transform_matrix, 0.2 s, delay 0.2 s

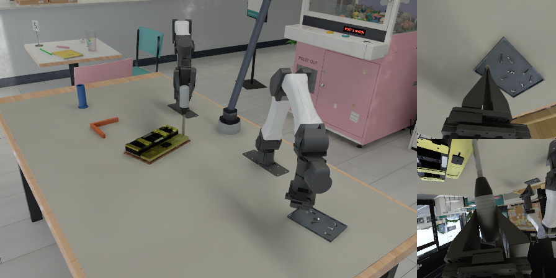R 225 -17 190, 43 71 -55, -86 50 -2, 37. L 196 591 37, 1 -3 -100, -61 79 -3, 2. Camera 965 1171 723, -52 -72 -45, -82 58 3
right matrix: -0.265 -0.864 0.429 0.225 -0.487 0.504 0.713 -0.017 -0.832 -0.020 -0.554 0.190; gripper: 0.037
left matrix: -0.794 -0.608 0.012 0.196 -0.608 0.793 -0.028 0.591 0.008 -0.029 -1.000 0.037; gripper: 0.002

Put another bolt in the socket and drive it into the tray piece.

right matrix: -0.250 -0.858 0.449 0.221 -0.442 0.513 0.736 -0.026 -0.862 -0.014 -0.508 0.188; gripper: 0.027
left matrix: -0.746 -0.658 0.097 0.231 -0.665 0.731 -0.155 0.525 0.031 -0.180 -0.983 0.057; gripper: 0.000
